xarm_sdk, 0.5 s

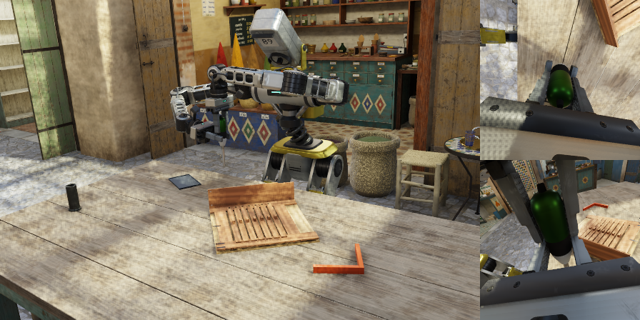R 398 -74 227, 0 99 -17, 100 0 1, 35. L 397 -82 261, 1 0 -100, 100 0 1, 35. Base. Camera 1705 1019 677, -75 -59 -30, -60 80 -6
right.set_servo_cartesian([397.6, -73.9, 227.2, 178.2, -80.3, 92.0])
right.set_gripper_position(272)
left.set_servo_cartesian([397.3, -82.3, 260.7, 179.4, 0.2, 89.9])
left.set_gripper_position(273)
base.move(0.0, 0.0, 0.0)

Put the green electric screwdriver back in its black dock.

right.set_servo_cartesian([397.6, -74.0, 226.9, 177.9, -80.3, 92.2])
right.set_gripper_position(196)
left.set_servo_cartesian([397.5, -82.3, 261.0, 179.5, 0.2, 89.8])
left.set_gripper_position(389)
base.move(0.0, 0.1, 0.0)
